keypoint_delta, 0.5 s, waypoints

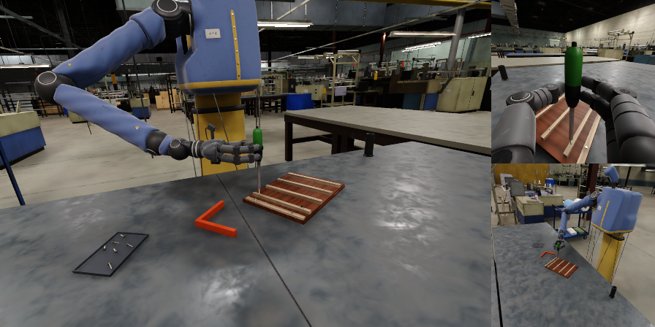R 20 195 719, 98 2 -20, -20 3 -98, 23, tips 0 -24 176, 15 21 178, -15 22 177. Base. Camera 374, -2 31 95, 100 6 0

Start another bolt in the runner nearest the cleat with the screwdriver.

R500503498497503486503501514t500523491i500480492m500481493 B500500500
